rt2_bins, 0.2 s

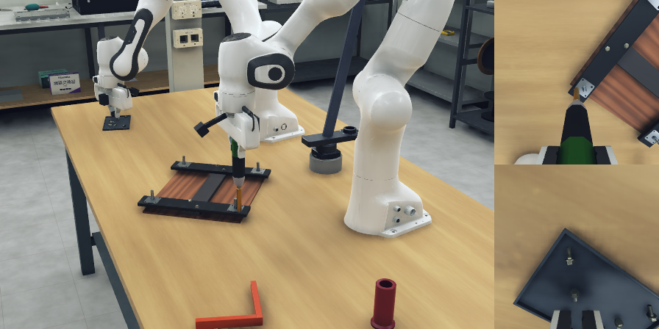R 506 -708 33, 0 0 -100, -36 93 0, 9. L 373 217 200, 1 -1 -100, 0 -100 1, 30. Camera 908 1616 789, -34 -86 -39, -93 38 -1

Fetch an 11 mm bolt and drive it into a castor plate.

0 128 128 128 128 128 128 224 128 128 128 128 128 128 254
